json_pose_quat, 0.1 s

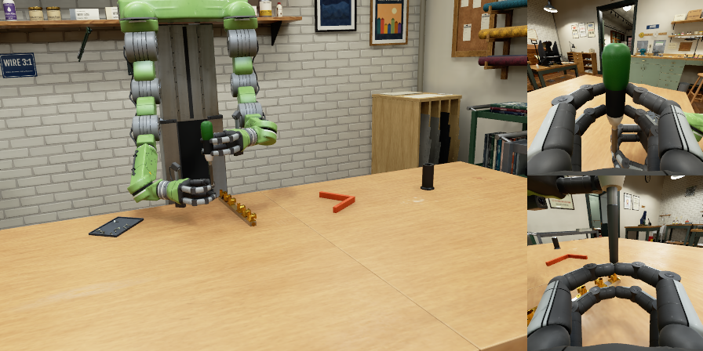R 618 -95 855, 64 77 0, 77 -64 0, 0, tips 18 -7 130, 18 6 130, -18 6 130, -18 -6 130. L 612 -98 996, 47 -88 -1, -88 -47 -2, 22, tips 19 19 145, 18 -19 145, -18 -18 145, -18 19 146. Base. Camera 1921 -415 1242, -91 34 -25, 36 93 -5
{"right": {"position": [0.618, -0.095, 0.855], "rotation": [0.301, -0.641, -0.299, -0.640], "gripper": 0.000, "thumb": [0.018, -0.007, 0.130], "index": [0.018, 0.006, 0.130], "middle": [-0.018, 0.006, 0.130], "ring": [-0.018, -0.006, 0.130]}, "left": {"position": [0.612, -0.098, 0.996], "rotation": [0.358, 0.605, -0.371, 0.606], "gripper": 0.022, "thumb": [0.019, 0.019, 0.145], "index": [0.018, -0.019, 0.145], "middle": [-0.018, -0.018, 0.145], "ring": [-0.018, 0.019, 0.146]}, "base": [0.000, 0.000, 0.000]}

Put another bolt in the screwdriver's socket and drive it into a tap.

{"right": {"thumb": [0.018, -0.001, 0.126], "index": [0.018, -0.004, 0.123], "middle": [-0.018, -0.005, 0.123], "ring": [-0.018, 0.005, 0.123]}, "left": {"rotation": [0.359, 0.606, -0.371, 0.606], "gripper": 0.007, "thumb": [0.019, -0.011, 0.129], "index": [0.017, 0.025, 0.116], "middle": [-0.019, 0.025, 0.117], "ring": [-0.019, -0.026, 0.117]}}
